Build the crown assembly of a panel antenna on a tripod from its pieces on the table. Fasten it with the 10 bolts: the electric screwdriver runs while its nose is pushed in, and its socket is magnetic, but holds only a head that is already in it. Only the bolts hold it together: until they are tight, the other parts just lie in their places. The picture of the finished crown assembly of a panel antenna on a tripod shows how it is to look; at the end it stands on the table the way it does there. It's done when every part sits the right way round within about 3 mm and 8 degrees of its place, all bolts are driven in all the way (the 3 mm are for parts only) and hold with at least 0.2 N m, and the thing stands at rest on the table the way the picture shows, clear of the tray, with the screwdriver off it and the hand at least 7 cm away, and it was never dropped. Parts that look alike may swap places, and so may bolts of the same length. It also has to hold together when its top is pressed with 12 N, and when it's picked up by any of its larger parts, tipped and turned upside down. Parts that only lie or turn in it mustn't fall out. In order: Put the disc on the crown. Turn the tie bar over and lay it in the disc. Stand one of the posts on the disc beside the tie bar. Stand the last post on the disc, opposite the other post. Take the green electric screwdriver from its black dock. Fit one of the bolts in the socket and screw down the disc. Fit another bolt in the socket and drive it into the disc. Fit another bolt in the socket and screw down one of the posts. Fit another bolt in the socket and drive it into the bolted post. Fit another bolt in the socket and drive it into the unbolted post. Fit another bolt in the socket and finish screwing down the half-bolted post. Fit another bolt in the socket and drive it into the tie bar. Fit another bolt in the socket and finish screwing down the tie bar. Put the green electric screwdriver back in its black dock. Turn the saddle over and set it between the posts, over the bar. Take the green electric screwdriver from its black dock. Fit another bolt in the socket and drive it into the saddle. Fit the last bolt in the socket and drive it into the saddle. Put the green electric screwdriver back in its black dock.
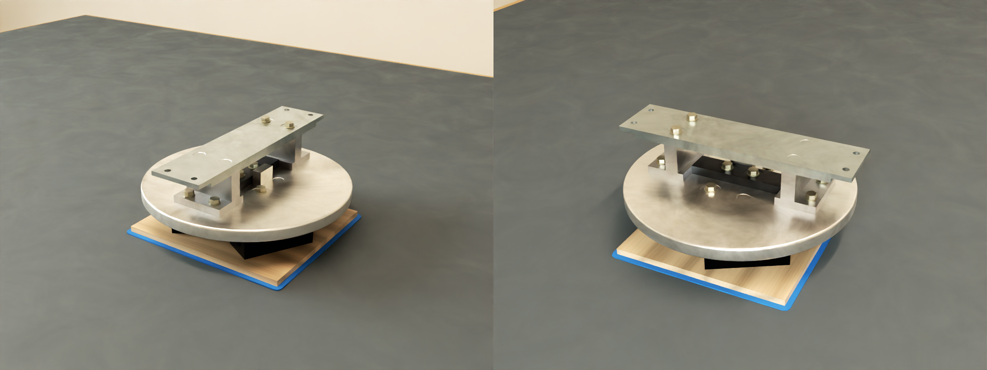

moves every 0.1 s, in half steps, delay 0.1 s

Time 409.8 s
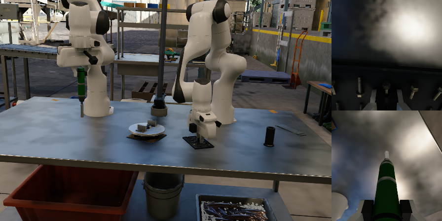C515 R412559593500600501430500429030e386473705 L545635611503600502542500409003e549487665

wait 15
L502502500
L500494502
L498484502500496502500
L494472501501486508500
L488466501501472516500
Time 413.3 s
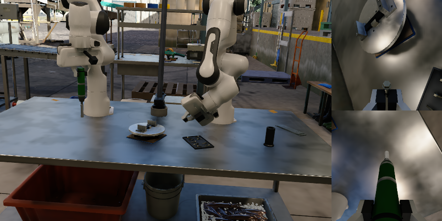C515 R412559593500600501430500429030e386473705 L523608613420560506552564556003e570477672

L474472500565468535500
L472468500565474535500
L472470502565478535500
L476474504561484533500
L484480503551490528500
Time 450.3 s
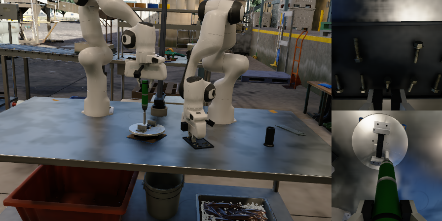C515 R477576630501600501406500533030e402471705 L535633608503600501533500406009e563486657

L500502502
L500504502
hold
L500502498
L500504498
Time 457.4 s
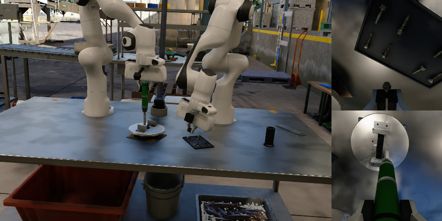C515 R477578630501600501406500533030e403471704 L531621609473596503575522438003e576481662

L484466501531436537500
R498508502 L484466503535438537500
L484464503539440537500
L482464504543442536500
R498508500 L480464502547444536500
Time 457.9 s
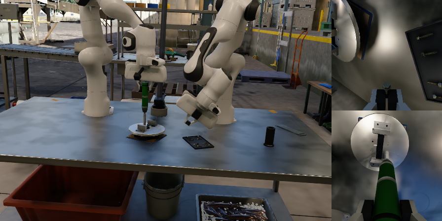C515 R477579630500600501406500533030e403471704 L527612610442581505581558500003e585479666

R500510500 L480466502551448538500
L480468504555454537500
R498508500 L480468504559458537500
L480470504561460535500
R498508500 L480472506563464535500
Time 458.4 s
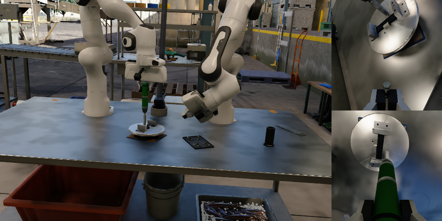C515 R477579630500600501405500533030e404471704 L522603611417555506547563562003e589478668

L477474508565470537500
R500510502 L473480508567474536500e557532459
L472484506567478534500
L474488506561484531500
R498508500 L478490506548490524500
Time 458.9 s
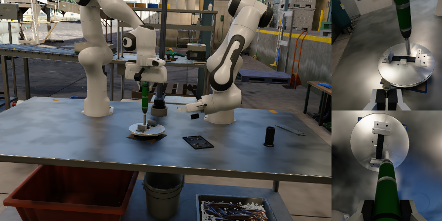C515 R478579630500600501406500533030e404471704 L515598613403523507512521597003e600484660

L482494506534496517500
R498508502 L490496503517498511500
R498508502 L496500502506498505500
hold
R498510500
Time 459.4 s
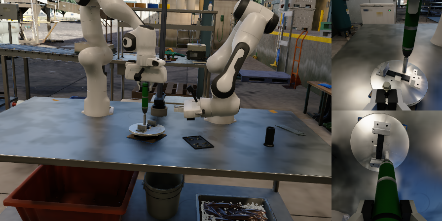C515 R478579630500600501406500533030e404471704 L512597614401510507507500600003e606489654

hold
hold
R498508500
hold
hold
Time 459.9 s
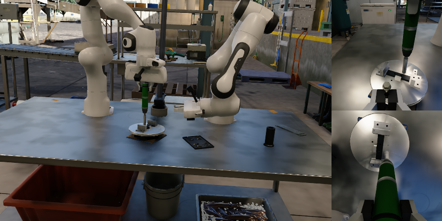C515 R478580630500600501405500533030e404471704 L512597614401510507507500600003e606490654

hold
R498510502
hold
hold
hold
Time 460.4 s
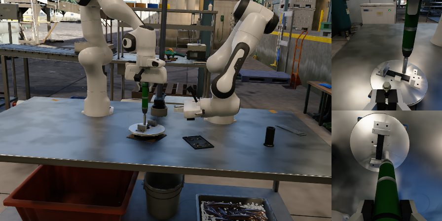C515 R478580630500600501405500533030e405471704 L512597614401511507507500600003e606489654

hold
hold
hold
hold
hold
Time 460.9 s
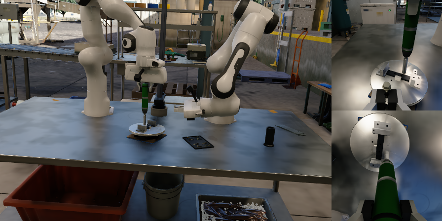C515 R478580630500600501405500532030e404471704 L512597614401511507507500600003e606489654

hold
hold
hold
hold
hold
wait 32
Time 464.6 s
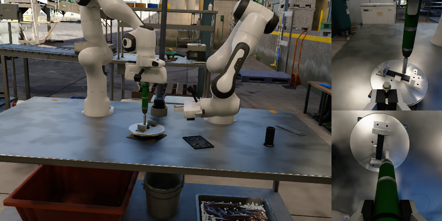C515 R478580630500600501406500533030e405471704 L512597614401510507507500600003e606489654

hold
hold
hold
R498500500
R498490500
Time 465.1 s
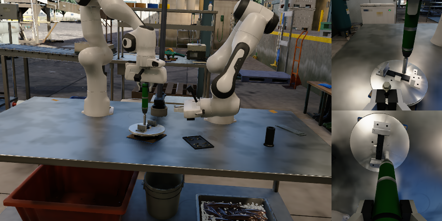C515 R478580630500600501405500533030e405471704 L512597614401510507507500600003e606490654

R502476500
R506458497
R521440490
R539430483
R554428477
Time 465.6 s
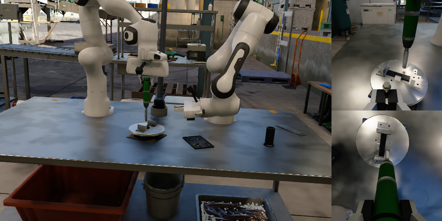C515 R480570629500600501406500533030e402471705 L512597614401510507507500600003e606490654

R564428470
R569430466
R571432466
R571432464
R573434460
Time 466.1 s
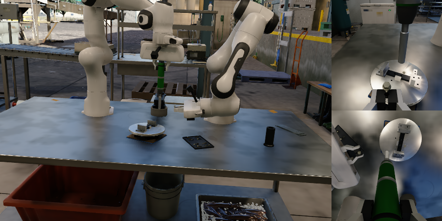C515 R498552621499600501406499533030e412472702 L512597614401511507507500600003e606489654

R569446460
R563464464
R542488476
R519508490
R502516500
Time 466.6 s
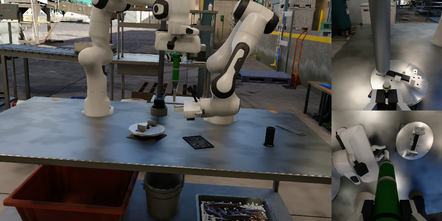C515 R512543612499600501406499533030e428476696 L512597614401511507507500600003e606489654

R500512504 L498500500
hold
R500498502 L500498500
hold
hold
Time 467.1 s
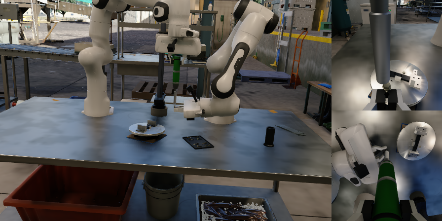C515 R513545613500600501406500533030e428476696 L512597614401511507507500600003e606489654

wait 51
R502500504
R504502504
R502504504
R500506502
R500506502
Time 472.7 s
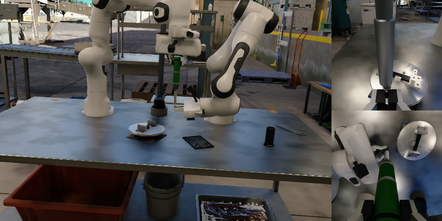C515 R513546613500600501406500533030e428476696 L512597614401510507507500600003e606489654

R500504500
R500506498
R500506498
R502508500
R500506500e505500506
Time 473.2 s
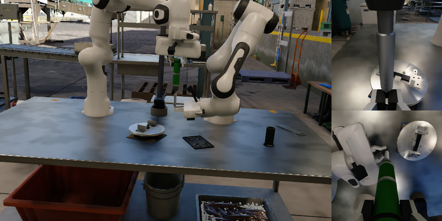C515 R513548613500600501406499533030e428476696 L512597614401511507507500600003e606489655

R500508500
R500510500 L498498500
R500512500
R500512500
R500512500
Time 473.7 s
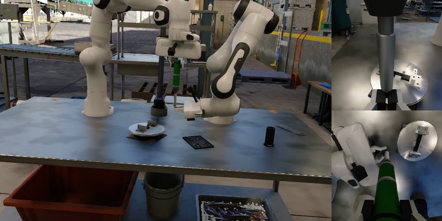C515 R513549613499600501406499533030e429477697 L512597614401511507507500600002e606490654

hold
hold
R498504502
R496500502 L500498500500500500500
R496500500
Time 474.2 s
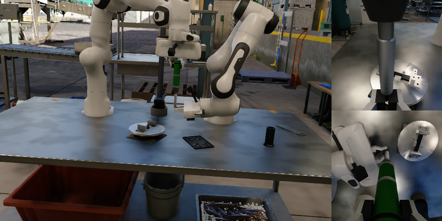C515 R513549614500600500405500533030e429477697 L512597614401511507507500600003e606490654

R498502500 L500498500
hold
hold
hold
hold
hold
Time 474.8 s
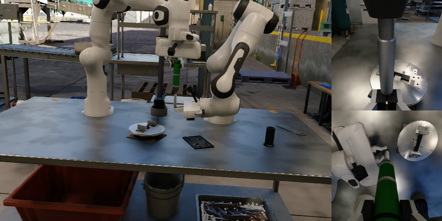C515 R513549614500600500406500533030e429476697 L512597614401511507507500600002e606489654

hold
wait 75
L500498500500500500514
L500498500500500500508
hold
hold
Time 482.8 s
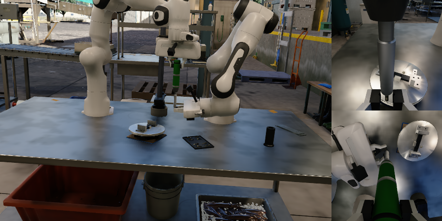C515 R513549614500600501406499533030e429476697 L512597614401511507507500600017e605489654

hold
hold
R498496500
R488496501 L508500499
R472494502 L518500496
R452502506 L530500495498500498500
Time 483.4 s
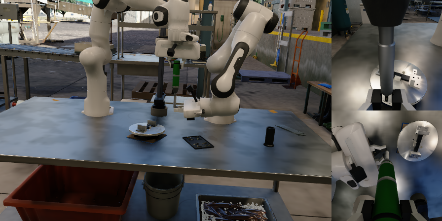C515 R512549614500600500405500533030e428476697 L512597614401511507507500600011e605489655

R435514510 L540500495490502495500
R427528512 L544504494471506486500
R421538513 L541512490452510478500
R423548513 L535520491441514473500
R431556512 L528524494435518469500
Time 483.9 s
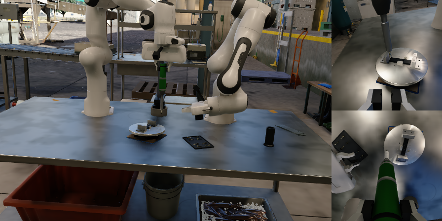C515 R496555616500600500405500533030e415473700 L522598612403522508512519597011e603484661

R451560510 L524524496435524467500
R472558506 L522522494437528465500
R486546505 L522522494439532465500
R494532503 L522522496441536467500e468486523
R500516500 L520522494445540467500
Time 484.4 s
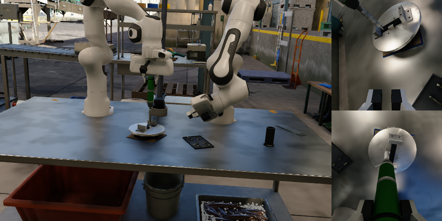C515 R484570619500600501406500533030e411472701 L529604611415552507544562565011e592478668

R502506500 L519522492447542466500
L517520492451546466500
L520520494453550466500
L519520492457552466500
L521522492461554465500
